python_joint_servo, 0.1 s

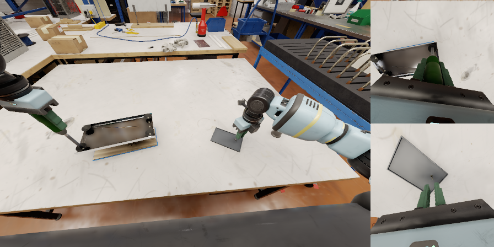R joints 88 50 -67 100 71 -92 -155, 512 -291 59, 0 0 -100, 34 -94 0, 12. L joints 122 67 -83 103 95 -101 24, 480 389 236, 0 0 -100, 22 98 0, 30. Torso joints 399. Base. Camera 194 -6 539, 65 -5 -76, -8 -100 0
right.servo_j([1.527, 0.873, -1.167, 1.738, 1.247, -1.612, -2.700])
right.gripper.move(0.012)
left.servo_j([2.127, 1.170, -1.447, 1.804, 1.651, -1.756, 0.425])
left.gripper.move(0.030)
torso.move(0.399)
base.move(0.000, 0.000, 0.000)

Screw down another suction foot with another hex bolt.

left.servo_j([2.128, 1.174, -1.445, 1.812, 1.652, -1.760, 0.430])
left.gripper.move(0.001)
